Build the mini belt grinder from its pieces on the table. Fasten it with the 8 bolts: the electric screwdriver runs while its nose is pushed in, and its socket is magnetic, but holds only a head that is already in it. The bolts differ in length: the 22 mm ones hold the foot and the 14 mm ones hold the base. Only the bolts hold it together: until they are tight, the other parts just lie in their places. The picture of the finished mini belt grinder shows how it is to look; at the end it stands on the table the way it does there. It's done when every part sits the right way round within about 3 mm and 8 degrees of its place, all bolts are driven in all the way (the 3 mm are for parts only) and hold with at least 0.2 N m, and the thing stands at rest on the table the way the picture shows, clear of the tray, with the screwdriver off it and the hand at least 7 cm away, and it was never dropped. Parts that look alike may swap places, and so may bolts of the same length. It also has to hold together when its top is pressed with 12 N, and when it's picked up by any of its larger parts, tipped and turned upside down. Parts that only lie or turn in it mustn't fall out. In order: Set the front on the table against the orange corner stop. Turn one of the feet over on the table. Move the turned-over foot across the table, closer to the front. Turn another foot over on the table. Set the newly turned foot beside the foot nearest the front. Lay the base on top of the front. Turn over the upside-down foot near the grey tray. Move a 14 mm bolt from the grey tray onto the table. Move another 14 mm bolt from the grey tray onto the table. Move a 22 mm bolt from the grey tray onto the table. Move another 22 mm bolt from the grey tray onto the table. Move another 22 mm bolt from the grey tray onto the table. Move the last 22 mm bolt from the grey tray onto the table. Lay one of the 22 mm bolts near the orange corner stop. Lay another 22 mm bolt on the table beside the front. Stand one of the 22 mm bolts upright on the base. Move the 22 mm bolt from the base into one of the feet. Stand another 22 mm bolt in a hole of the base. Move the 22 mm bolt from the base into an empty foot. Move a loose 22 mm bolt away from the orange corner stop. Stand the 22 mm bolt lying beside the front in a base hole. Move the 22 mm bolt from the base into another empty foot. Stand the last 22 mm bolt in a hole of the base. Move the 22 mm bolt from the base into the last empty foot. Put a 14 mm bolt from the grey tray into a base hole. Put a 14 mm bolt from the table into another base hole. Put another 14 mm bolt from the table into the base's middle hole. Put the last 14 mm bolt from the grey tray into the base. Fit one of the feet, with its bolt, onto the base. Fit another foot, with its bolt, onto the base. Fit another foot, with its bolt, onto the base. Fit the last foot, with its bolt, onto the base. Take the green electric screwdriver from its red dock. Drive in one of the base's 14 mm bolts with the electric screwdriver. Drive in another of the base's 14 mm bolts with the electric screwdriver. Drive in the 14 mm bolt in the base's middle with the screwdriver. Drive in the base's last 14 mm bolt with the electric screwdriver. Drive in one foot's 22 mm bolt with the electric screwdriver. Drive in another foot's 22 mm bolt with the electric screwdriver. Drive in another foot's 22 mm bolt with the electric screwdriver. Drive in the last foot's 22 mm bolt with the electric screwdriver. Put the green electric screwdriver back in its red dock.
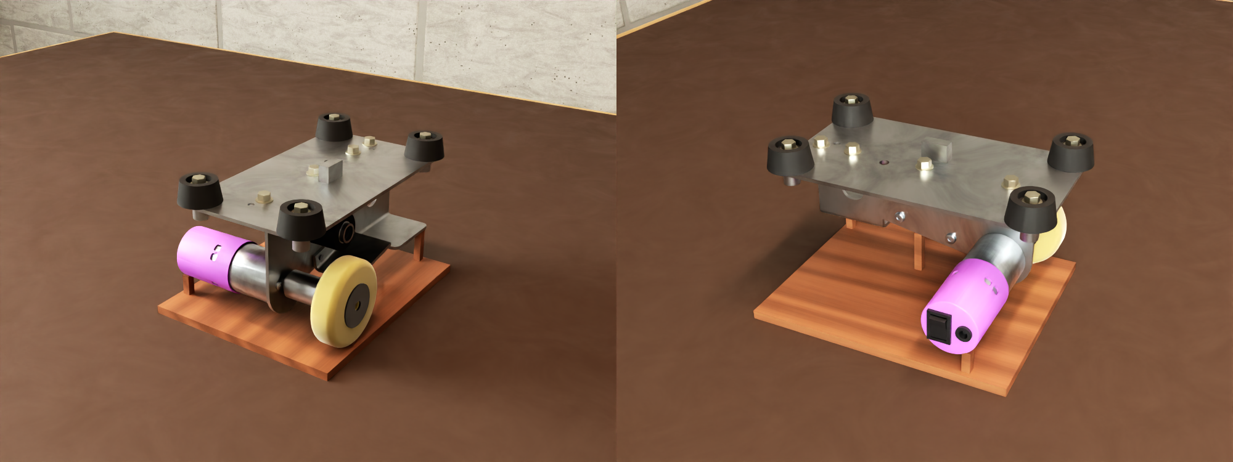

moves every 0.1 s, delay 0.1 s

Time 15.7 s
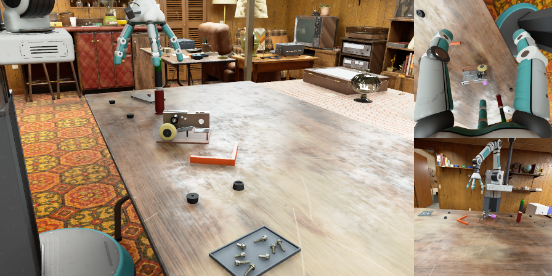C520 R458535503500600500460500592158t500410647i585472647m553573647r447573647l415472647e383408529

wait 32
Ri504499498l496499498
Ri512496494l488496494
Ri513496493l487496493
Ri517494490l483494490
Ri513496491l487496491
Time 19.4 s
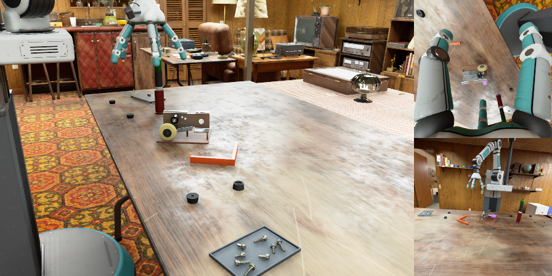C520 R458535503500600500460500592158t500410647i596469641m553573647r447573647l404469641e383408529

Ri512496491l488496491
Ri509497492l491497492
Ri506498495l494498495
hold
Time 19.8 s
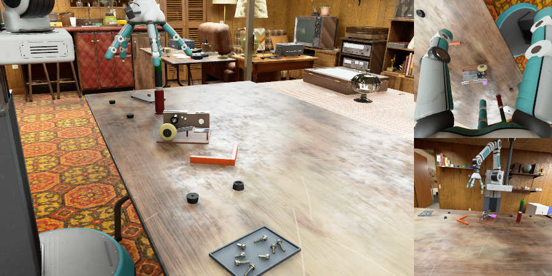C520 R458535503500600500460500592158t500410647i611464631m553573647r447573647l389464631e383408529

B498500500
B489500500
R499499499 B474500500
B461501500
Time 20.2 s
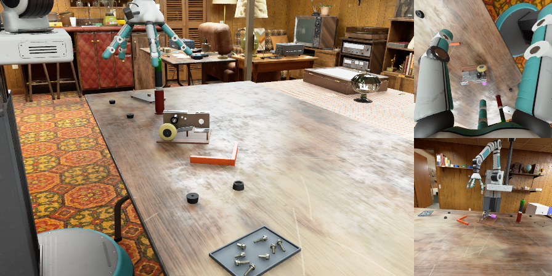C520 R456535502499600500460500592158t500410647i613463629m553573647r447573647l387463629e382408528

R495498498 B457501500
B463501500
B479500500
hold
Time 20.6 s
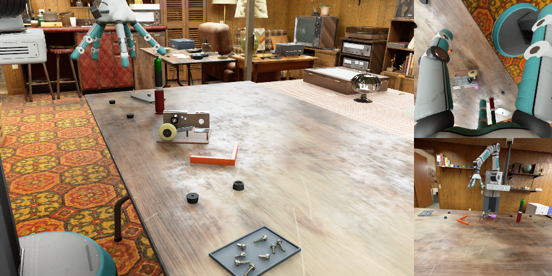C520 R439535495500600500460500592158t500410647i613463629m553573647r447573647l387463629e366408522

hold
hold
hold
hold
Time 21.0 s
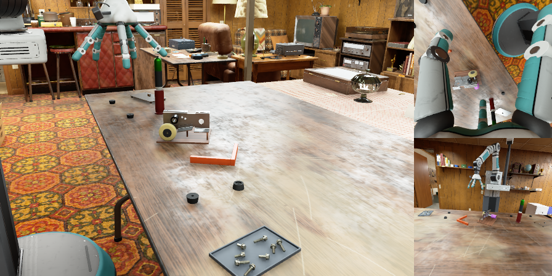C520 R440535496500600500460500592158t500410647i613463629m553573647r447573647l387463629e365408521

hold
hold
hold
hold
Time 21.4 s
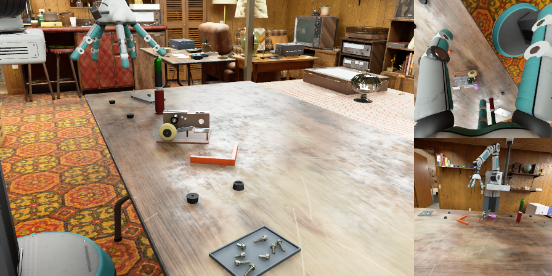C520 R440535496500600500460500592158t500410647i613463629m553573647r447573647l387463629e365408521

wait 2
R500500501t500502500m499498500r501498500
R503503504500501500500t500506500m497496500r503496500
R507507508501503500500t500509500m495493500r505493500
R512512514502505500500t500510500m494492500r506492500
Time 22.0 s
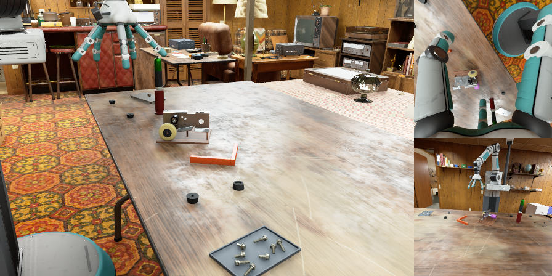C520 R441536497500600500461500592156t500414647i613463629m551569647r449569647l387463629e366408521

R517516521502506500500t500510500m494492500r506492500
R521520527502507500500t500507500m494492500r506492500
R523522532503508499500t500505500m494491500r506491500
R523523535504509499500t500505500m494491500r506491500
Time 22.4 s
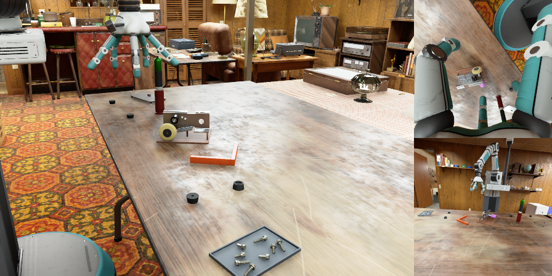C520 R449544507499600503470497595131t500426647i613463629m543559647r457559647l387463629e375411521

R523524536504509500500t500506500m493491500r506491500
R524526535503509500500t500507500m493491500r507491500
R525528534503510500500t500508500m494492500r506492500
R525528534504510500500t500508500m497497500r503497500
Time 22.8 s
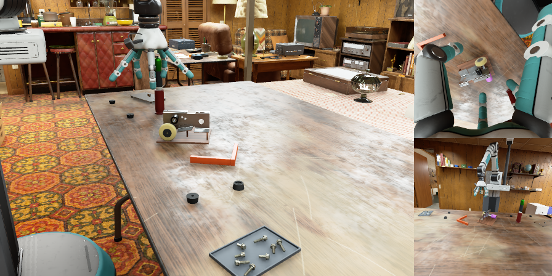C520 R457553521500600507481493598112t500432647i613463629m536550647r463550647l387463629e388416523

R524527534504509500500t500508500m498497500r502497500
R524525531504509499500t500503500m500500499r500500499
R524524528503509500500t500502500i499500501m496494499r504494499l501500501
R523522524503508500500t500512498i496501503m491488498r509488498l504501503
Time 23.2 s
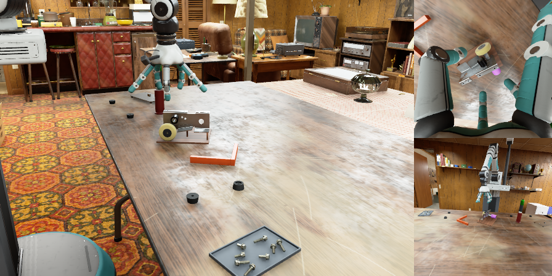C520 R469567537500599512497488599098t500441647i613463629m533545647r467545647l387463629e402425527

R520518521503506500500t500521496i494502506m488483496r513483496l506502506
R513511516502504499500t500501500i501500499m503504501r498504501l499500499
R507506511502503499500
R502502505501502500500i504499496m508511502r492511502l496499496
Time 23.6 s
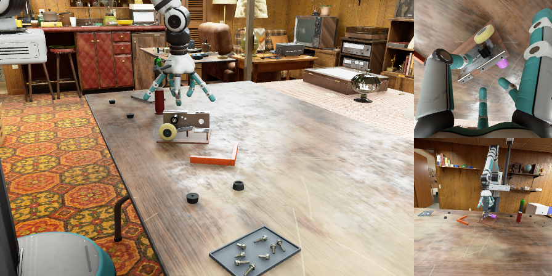C520 R477574546501599515505485599077t500452646i610464632m527537646r474537646l390464632e411433531

R500500501
hold
hold
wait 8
R497502499
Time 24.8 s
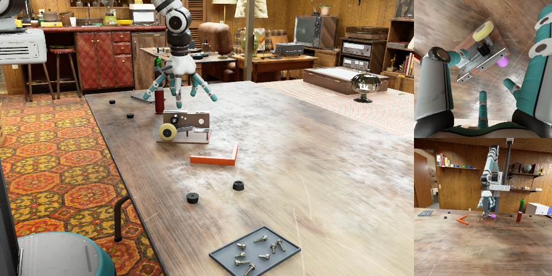C520 R477574546501599516507484599094t500445647i612463629m532544647r468544647l388463629e412434532

R494507497
R491513496500499500500
R490517496
R491519496500499499500
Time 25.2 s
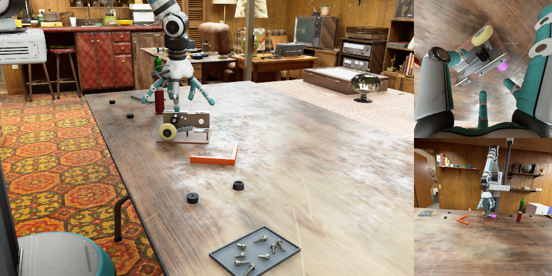C520 R475578545500599516506484599094t500445647i612463629m532544647r468544647l388463629e413435531

R493519497
R495518498
R497515499
R499511499
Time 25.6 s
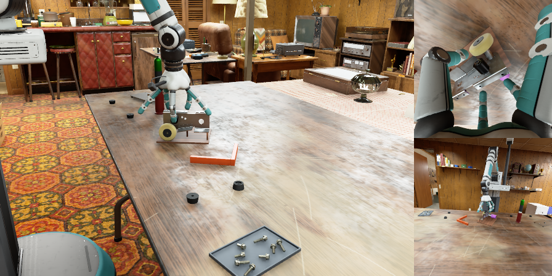C520 R473586544501599516505484599094t500445647i612463629m532544647r468544647l388463629e416438531

R499507500
R499503500
hold
hold
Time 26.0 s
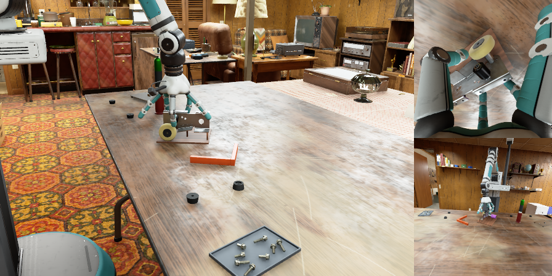C520 R473589544501599516505484599094t500445647i612463629m532544647r468544647l388463629e418441531

Rt500503500m498497500r502497500
Rt500505500m497496500r503496500
Rt500505500m497496500r503496500
Rt500505500m497496500r503496500
Rt500505500m497496500r503496500
Rt500505500m497496500r503496500
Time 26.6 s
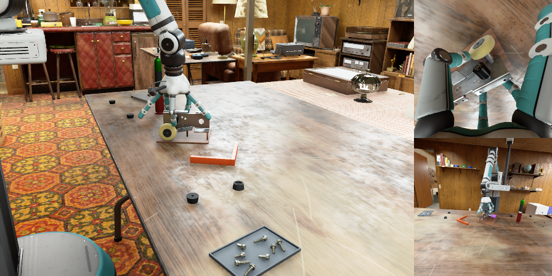C520 R473589544501599516505484599084t500450647i612463629m529540647r471540647l388463629e418441531

Rt500505500m497496500r503496500
Rt500505500m497496500r503496500
Rt500505500m497496500r503496500
Rt500505500m497496500r499500500
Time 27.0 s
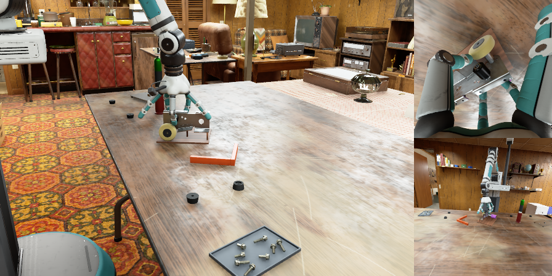C520 R473589544501599516505484599072t500457647i612463629m526536647r474536647l388463629e418441531

Rt500505500m497496500r499500500
Rt500505500m500500499
R499499499t500505500m501501500
Rt500505500
